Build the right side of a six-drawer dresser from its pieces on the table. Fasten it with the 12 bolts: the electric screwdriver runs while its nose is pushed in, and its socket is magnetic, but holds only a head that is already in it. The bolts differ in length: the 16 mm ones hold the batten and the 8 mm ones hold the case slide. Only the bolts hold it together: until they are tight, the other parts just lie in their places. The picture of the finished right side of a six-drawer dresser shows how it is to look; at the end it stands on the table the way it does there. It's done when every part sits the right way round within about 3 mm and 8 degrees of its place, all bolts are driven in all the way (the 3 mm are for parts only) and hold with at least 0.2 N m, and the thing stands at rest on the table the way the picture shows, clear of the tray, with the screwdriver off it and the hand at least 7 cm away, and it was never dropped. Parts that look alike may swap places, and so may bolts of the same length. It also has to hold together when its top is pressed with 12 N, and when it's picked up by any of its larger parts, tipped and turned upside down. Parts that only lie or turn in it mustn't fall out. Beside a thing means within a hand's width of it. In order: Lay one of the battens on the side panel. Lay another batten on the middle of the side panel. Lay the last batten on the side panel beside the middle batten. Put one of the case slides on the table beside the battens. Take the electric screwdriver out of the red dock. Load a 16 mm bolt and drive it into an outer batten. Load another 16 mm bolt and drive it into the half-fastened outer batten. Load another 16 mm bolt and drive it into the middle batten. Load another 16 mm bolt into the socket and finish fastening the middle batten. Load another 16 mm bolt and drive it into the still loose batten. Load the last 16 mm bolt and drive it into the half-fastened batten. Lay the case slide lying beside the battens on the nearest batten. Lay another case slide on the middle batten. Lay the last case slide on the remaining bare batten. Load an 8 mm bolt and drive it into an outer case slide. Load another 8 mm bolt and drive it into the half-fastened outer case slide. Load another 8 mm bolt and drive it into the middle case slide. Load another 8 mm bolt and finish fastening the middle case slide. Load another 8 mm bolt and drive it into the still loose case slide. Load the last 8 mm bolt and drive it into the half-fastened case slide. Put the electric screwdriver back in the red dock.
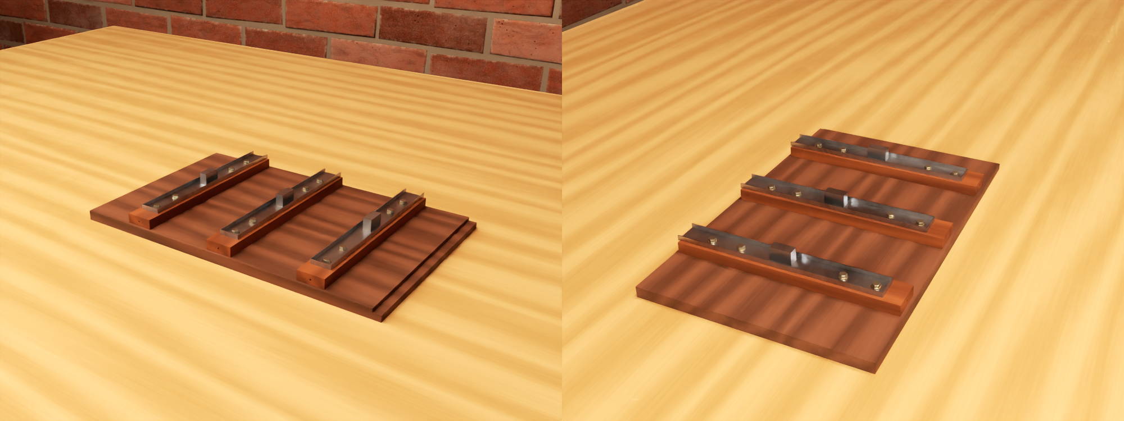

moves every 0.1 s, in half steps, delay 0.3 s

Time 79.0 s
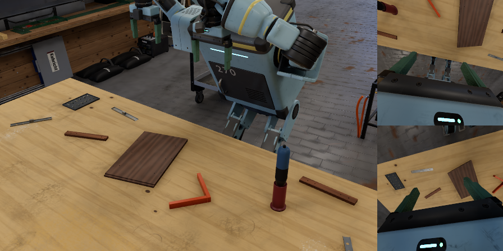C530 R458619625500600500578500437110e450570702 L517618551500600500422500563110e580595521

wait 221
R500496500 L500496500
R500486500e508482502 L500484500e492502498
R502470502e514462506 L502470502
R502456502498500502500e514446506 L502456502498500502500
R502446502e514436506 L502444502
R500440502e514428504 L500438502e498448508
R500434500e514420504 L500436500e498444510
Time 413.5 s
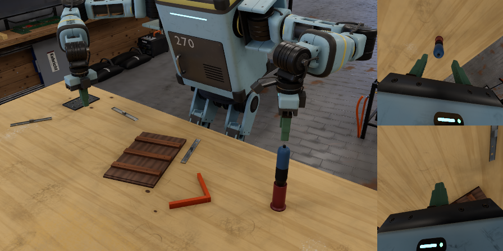C530 R398673597500600500577500564000e382598670 L564644487500600500516500599060e623596536

L504562498
L502566498
L500564500
L500560500
L500552500
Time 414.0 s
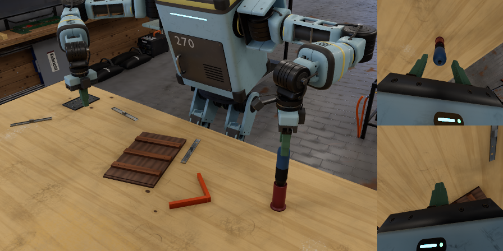C530 R398673597500600500577500564000e382598670 L565658486500600501516499599060e624597536

L498538500
L498528502
L498518502
L500508500
hold
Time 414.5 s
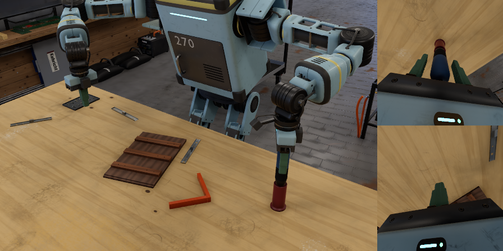C530 R398673597500600500577500564000e382598670 L565672486500600500516499599060e622600535

L500502500
L500500500500500500460
L500500500500500500460
L500500500500500500460
L500500500500500500460
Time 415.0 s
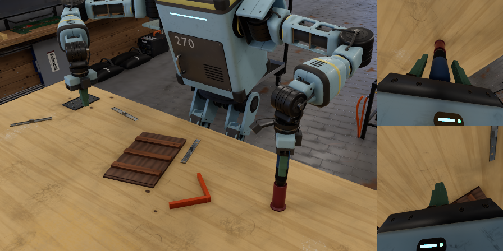C530 R398673597500600500577500564000e382598670 L565673486500600500516500599060e622600534

L500500502500500500465
hold
hold
hold
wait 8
L500496500
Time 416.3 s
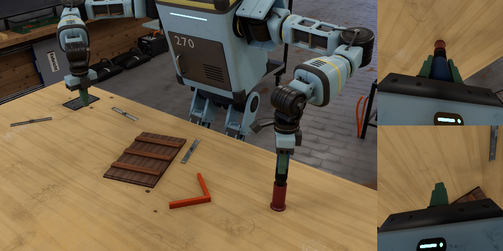C530 R398673597500600500577500564000e382598670 L564673486500600500516500599035e622600535

L500490500
L500478500
L500462500
L500444500
L500430500
L500422500
L498420500
L498428500
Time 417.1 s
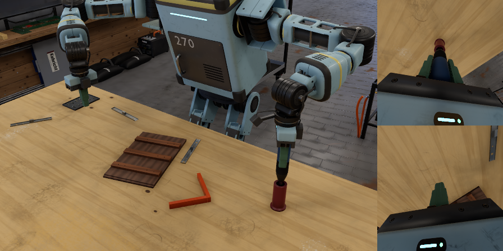C530 R398673597500600500577500564000e382598670 L564664486500600500516500599035e623598536

L500442500
L500460500
L500476500
hold
L500496500
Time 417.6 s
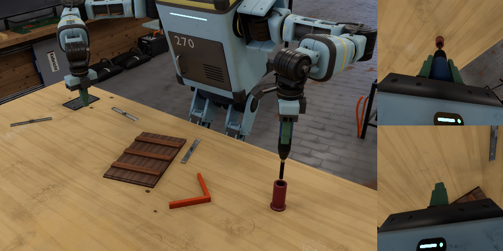C530 R398673597500600500577500564000e382598670 L565646486500600500516500599035e623596536

hold
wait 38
L500490500
L500480500
L500470500
L502464500
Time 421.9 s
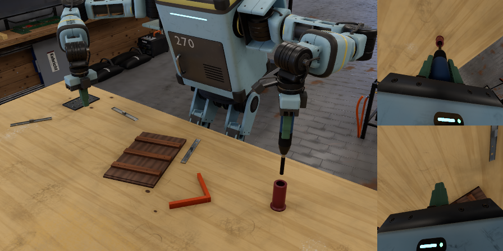C530 R398673597500600500577500564000e382598670 L565644486500600500516500599035e623596536

L502466500
L500472500
L500482500
hold
hold
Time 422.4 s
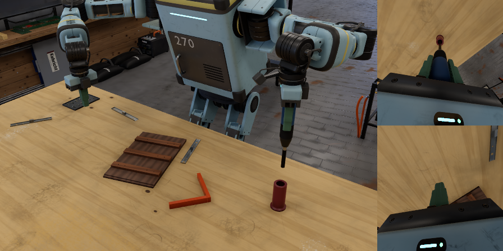C530 R398673597500600500577500564000e382598670 L565636486500600500516500599035e623596535

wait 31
R498502506500500500514 L494498504500502500500
R494504514500500500509 L484498510500504500500
R488508530 L468500520500508500500
R481512550 L452502531500514500500
R475516568 L437502541500518500500
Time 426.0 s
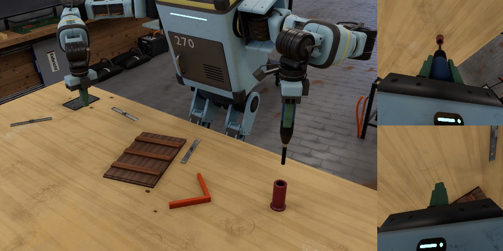C530 R398674597500600500577500564000e382598670 L565635486500600500516500599035e622596535

R471518578 L427502547500520500500
R469520586 L421502551500522500500
R471520586500502500500 L419502551500522500500
R471520586 L417504551500524500500
R467520584 L415508551500524500500e441518461
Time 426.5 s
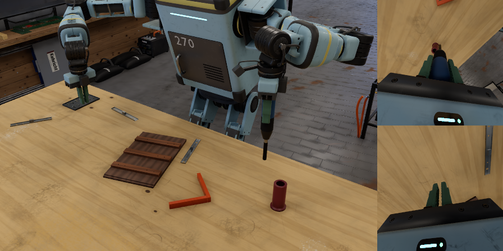C530 R392678614500600500577500564008e384600690 L549636497500600500531500595035e615600528

R467520584 L415508551502522500500
R467520582 L417506551502522500500
R467520582 L417504551500522500500e426510467
R469520584 L419502551500522502500e426494471
R469520584 L421502551500522502500e426484473
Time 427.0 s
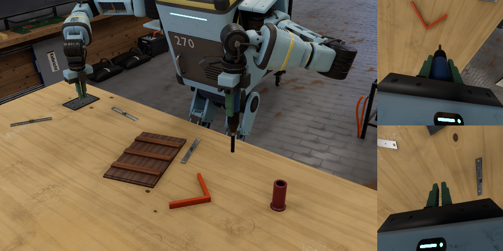C530 R383683637500600500578500563008e391601711 L526638511501600500551499586035e597606518

R469522588 L419504553500524500500e418486477
R469520580500502502500 L421502553500522500500e416482481
R473516570 L421504551500522500500
R481516556 L421508551500524500500e410498491
R488508534 L419502551500522502500
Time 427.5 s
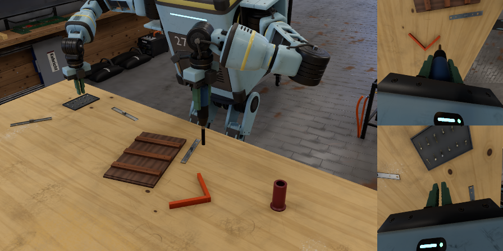C530 R375688660500600500578500563008e401600726 L504640526500600500569500573035e575603512

R496508522 L417504553500522502500e404496503
L417504553500522500500e408480507
L419502551500522500500
L421502551500522502500e412488519
R500500500 L423508551500524500500
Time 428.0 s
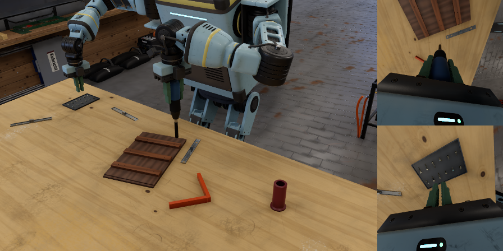C530 R372692671500600500578500563008e405599730 L482642541500600500582500557035e549601512

L419506551500524500500
L423504549500522502500
L431506543500518502500
L445504535500514500500
L466502525500510500500
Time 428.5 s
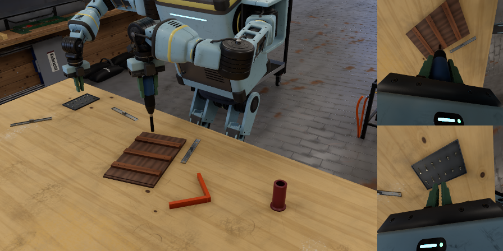C530 R372692671499600500578501563008e405599731 L463643553501600500592499539035e530600518

L482500514
L494498504
L498498500
L500498500
L500498500500502500500
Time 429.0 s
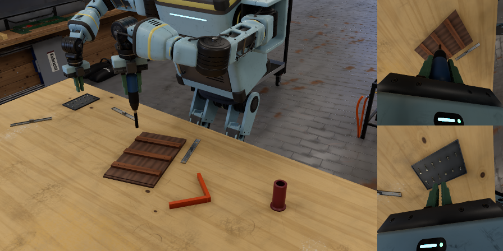C530 R372692671499600500578501563008e405599730 L450645562500600500596500528035e517600525

Le502492500
hold
hold
hold
hold
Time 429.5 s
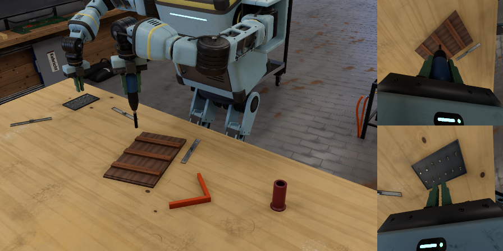C530 R372692671499600500578501563008e405599730 L450645562500600500596500527035e517600525

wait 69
R500502500
R496506504500496500500
R492514506500492500500
R486526510500486500500
R480534514500478500500
